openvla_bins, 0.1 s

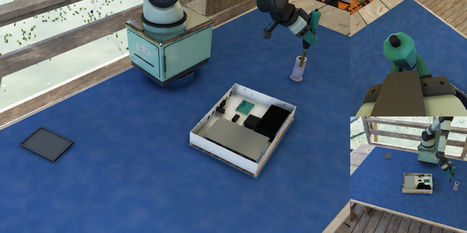R 465 -272 1188, 74 39 55, 21 65 -73, 38. Camera 830, 0 -74 -68

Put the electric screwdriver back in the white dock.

133 118 138 128 128 128 1
